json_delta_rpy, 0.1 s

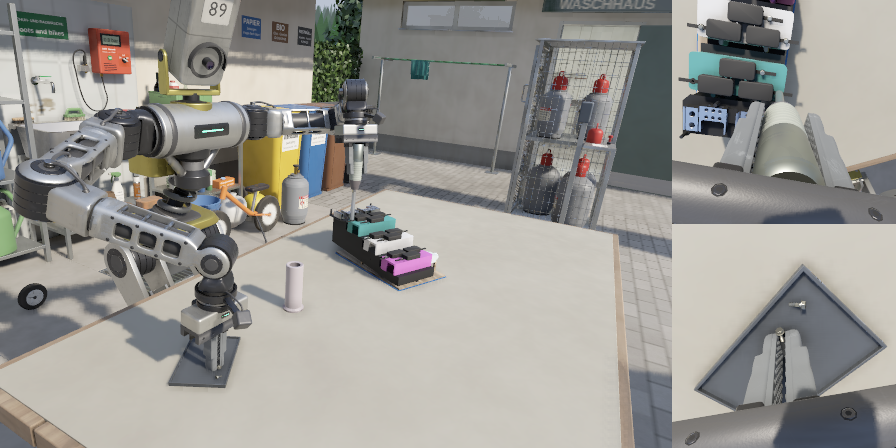R 448 -342 16, -6 1 -100, -6 -100 0, 5. L 397 252 268, 16 -9 -98, -47 -88 0, 34. Base. Camera 963 -850 526, -46 83 -32, 86 51 7

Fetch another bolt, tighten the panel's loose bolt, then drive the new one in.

{"right": {"grip": 0.07}, "left": {"grip": 0.22}}
